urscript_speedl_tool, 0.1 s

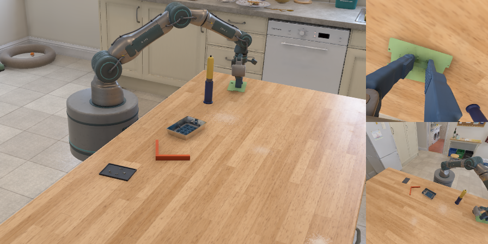R 320 888 2270, 1 100 1, -22 1 -98, 29. Base. Camera 914, 1 44 90, 100 -3 0

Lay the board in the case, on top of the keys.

speedl(in_tool([0.000, 0.000, 0.000, -0.01, -0.02, 0.00]), a=5)
rq_move(178)
set_base([0.000, 0.000, 0.00])
